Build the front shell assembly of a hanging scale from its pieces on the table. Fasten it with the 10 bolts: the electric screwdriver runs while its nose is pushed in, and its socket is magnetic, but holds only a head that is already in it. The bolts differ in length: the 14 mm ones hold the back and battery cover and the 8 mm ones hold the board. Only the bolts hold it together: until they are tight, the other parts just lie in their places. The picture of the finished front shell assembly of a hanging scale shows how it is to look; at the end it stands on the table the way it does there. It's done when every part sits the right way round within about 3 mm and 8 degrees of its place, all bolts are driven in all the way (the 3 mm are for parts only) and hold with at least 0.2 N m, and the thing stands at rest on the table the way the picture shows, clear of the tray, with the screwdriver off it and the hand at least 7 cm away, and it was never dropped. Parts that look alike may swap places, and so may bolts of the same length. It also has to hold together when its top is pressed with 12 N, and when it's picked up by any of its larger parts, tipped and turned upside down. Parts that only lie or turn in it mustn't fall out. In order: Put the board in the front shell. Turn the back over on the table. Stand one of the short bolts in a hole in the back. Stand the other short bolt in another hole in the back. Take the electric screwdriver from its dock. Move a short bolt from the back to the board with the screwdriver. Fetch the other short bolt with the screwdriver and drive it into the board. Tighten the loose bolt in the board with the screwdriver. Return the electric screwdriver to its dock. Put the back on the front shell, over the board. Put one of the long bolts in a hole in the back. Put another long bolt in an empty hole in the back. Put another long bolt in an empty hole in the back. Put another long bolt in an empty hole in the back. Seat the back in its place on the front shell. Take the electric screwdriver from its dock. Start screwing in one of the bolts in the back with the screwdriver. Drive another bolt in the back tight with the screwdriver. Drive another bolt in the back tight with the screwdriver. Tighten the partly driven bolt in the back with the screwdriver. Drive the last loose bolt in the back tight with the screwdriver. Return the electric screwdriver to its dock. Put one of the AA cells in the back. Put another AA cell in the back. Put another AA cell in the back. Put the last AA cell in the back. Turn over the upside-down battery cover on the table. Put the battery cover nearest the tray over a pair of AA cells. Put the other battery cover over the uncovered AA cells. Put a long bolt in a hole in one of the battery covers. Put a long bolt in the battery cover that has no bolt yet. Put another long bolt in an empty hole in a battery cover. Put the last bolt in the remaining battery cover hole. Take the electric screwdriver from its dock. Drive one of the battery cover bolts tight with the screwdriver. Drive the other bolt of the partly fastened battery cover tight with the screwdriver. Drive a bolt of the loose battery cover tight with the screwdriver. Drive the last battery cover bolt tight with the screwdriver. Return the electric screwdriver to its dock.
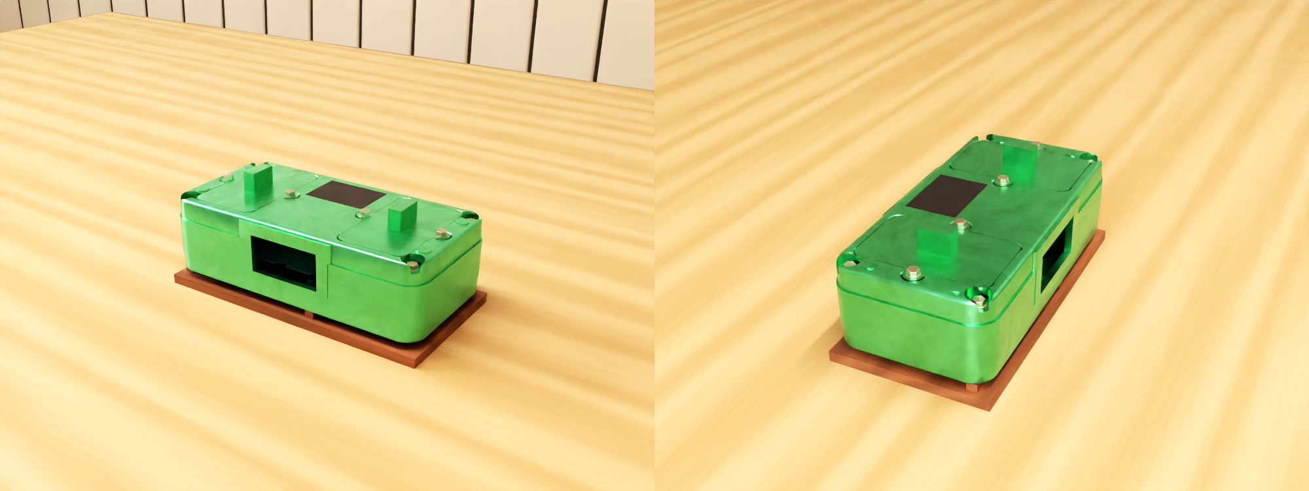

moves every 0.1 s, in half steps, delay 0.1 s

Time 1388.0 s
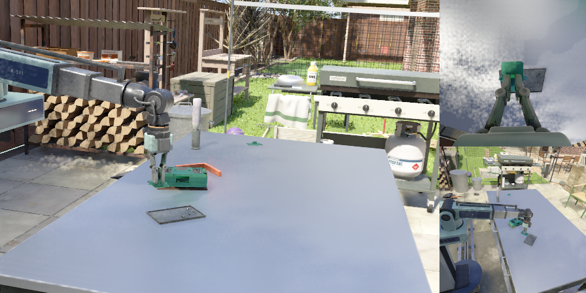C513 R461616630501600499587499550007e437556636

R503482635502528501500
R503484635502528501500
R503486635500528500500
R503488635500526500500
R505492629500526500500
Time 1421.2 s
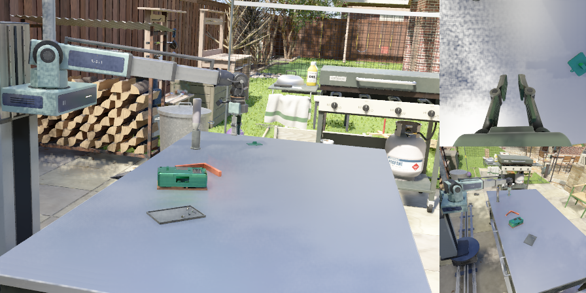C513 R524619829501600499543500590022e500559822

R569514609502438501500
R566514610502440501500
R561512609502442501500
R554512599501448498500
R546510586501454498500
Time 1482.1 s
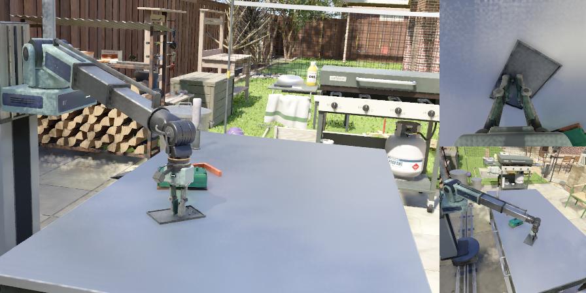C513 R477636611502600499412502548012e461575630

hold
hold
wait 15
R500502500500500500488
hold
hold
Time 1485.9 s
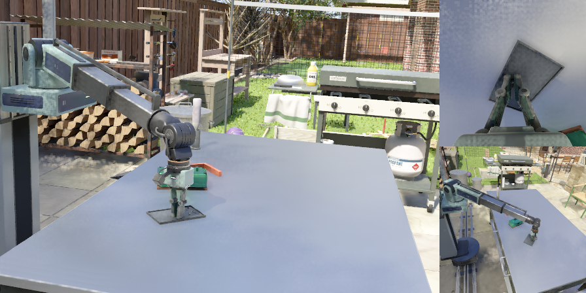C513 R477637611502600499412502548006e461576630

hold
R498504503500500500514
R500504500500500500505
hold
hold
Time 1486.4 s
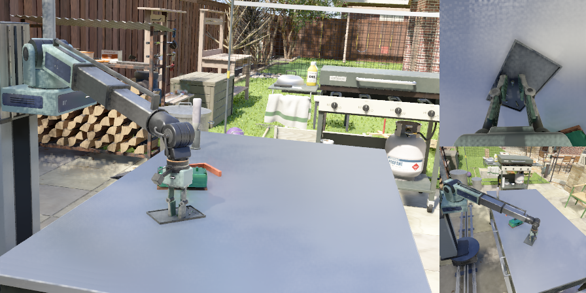C513 R476637612502600499412502548018e460576630

hold
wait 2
R497500498
R496500495
R494500494
hold
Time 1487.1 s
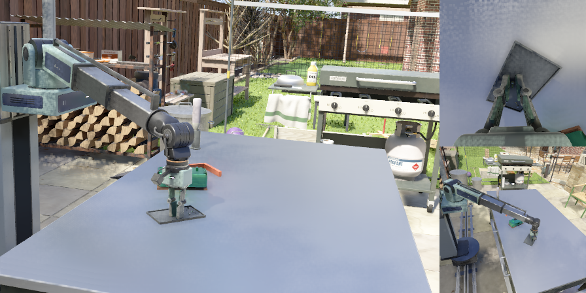C513 R476637611502600499412502548011e460576630

R498500496
R499502497
hold
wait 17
R500502500500500500489
hold
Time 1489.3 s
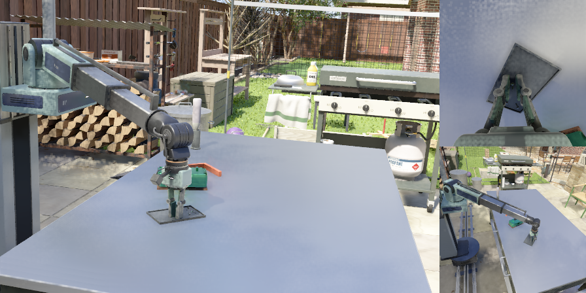C513 R476637611502600499413502548011e459576629

hold
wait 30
R500500500
R500492500
R500482500
R501468503499498502500
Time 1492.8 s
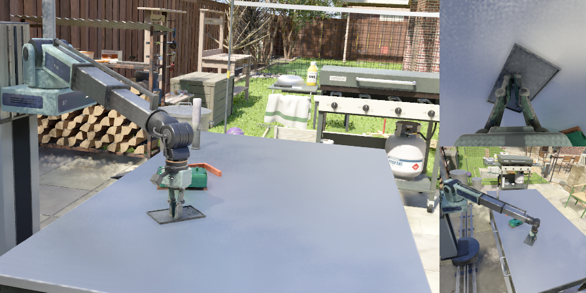C513 R476637611502600499413502548006e459576629

R500458507496496502500
R500456522489488505500
R500460539482480509500
R500464560474470514500
R502466576464462517500
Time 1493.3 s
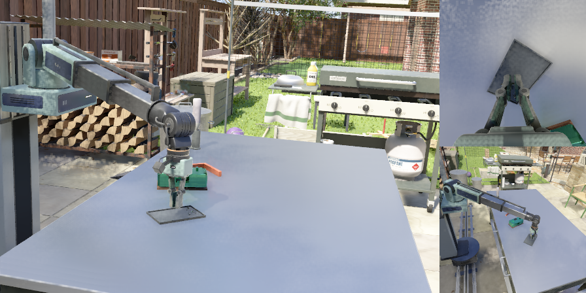C513 R476629614500600495410502543006e460569635

R501466588456456516500
R502468598451450515500
R503470603448448513500
R503472606446448509500
R505472607443448505500
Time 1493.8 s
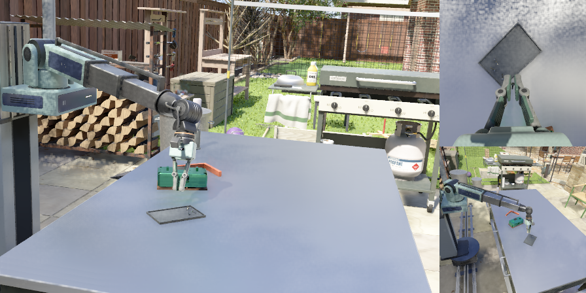C513 R476622632495593463401500513006e460566668

R505472607444446501500
R505472607445446496500
R505476607445446492500
R505476607446448487500
R507478608448448484500
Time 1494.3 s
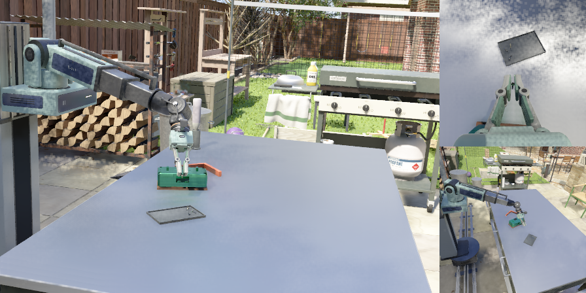C513 R477617654516571431403497475006e447571706

R506480605452448482500
R508482602453450480500
R507486594459454479500
R508490585464458478500
R507494575470462480500
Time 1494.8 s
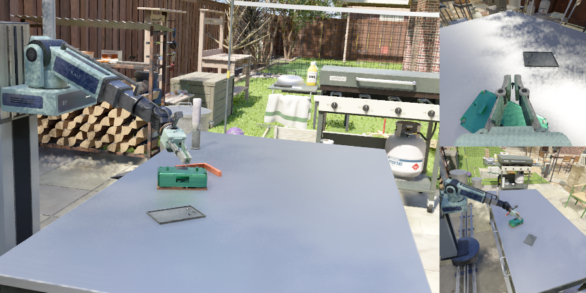C513 R477613676550539423417494444006e429581729

R505500564476468482500
R505506549481474485500
R503512538486480488500
R505520525491486492500
R502526516494492494500
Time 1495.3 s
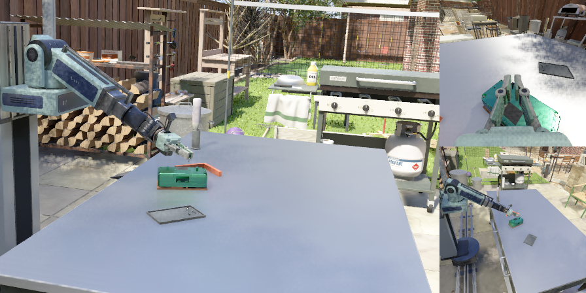C513 R478613689569520431430493429006e419590737

R501530506
R499526502
R500520500
R500512500
R500506500
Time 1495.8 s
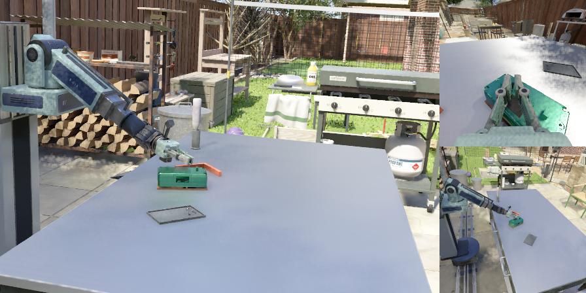C513 R478619691572516433433493426006e418597737

hold
R500502500
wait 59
R501500498
R501502498
R504504498
hold
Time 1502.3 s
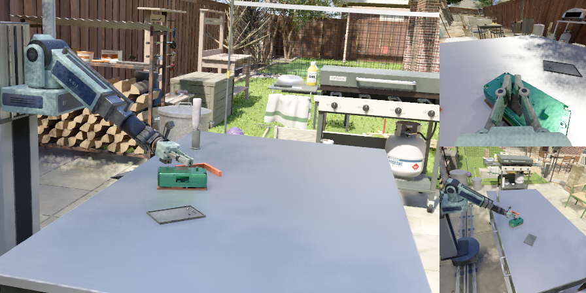C513 R478620691572517433433493426006e418597737

R503504499
hold
R500504500
R500504500
R500506500
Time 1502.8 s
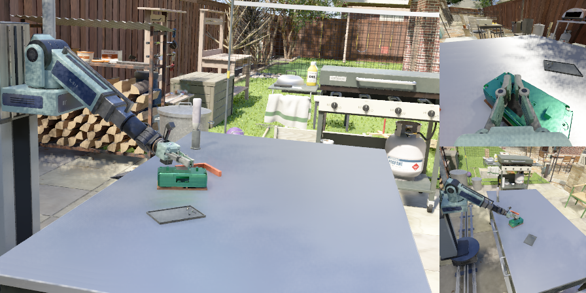C513 R479620690572517432433493426006e419598737

hold
R500504500
R500504500
R500504500
R500504500
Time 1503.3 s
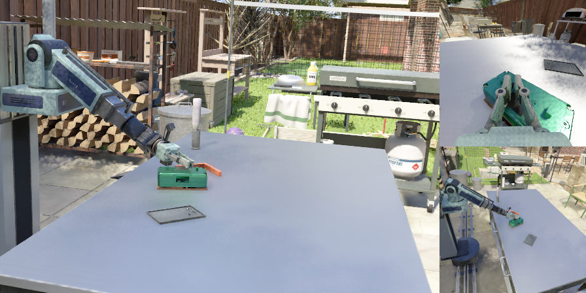C513 R479621690572517432433493426006e419599737

R500504500
R500504500
R500504500
R500504500
R500504500
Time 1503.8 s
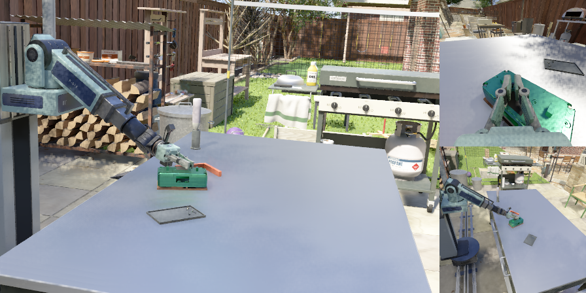C513 R479622690572517432433493426006e419600737

R500504500
R500504500
R500504500
hold
hold
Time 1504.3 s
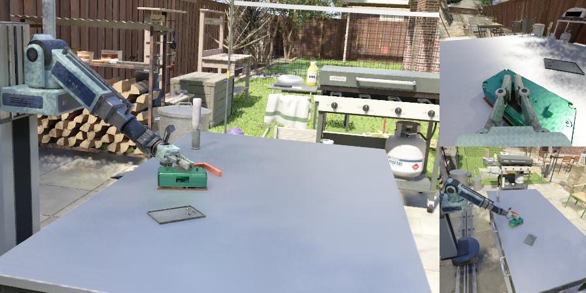C513 R479623690572516433433493426006e419600737

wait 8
R500502500
R501502503
R499502502
hold
R498502499
R497504498
R498504496
R499504497
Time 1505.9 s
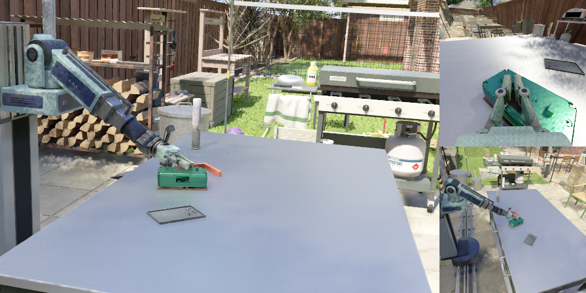C513 R479623690572516433433493426006e419601737

R502502497
R504502498
R503502499
R504504501
R502504501
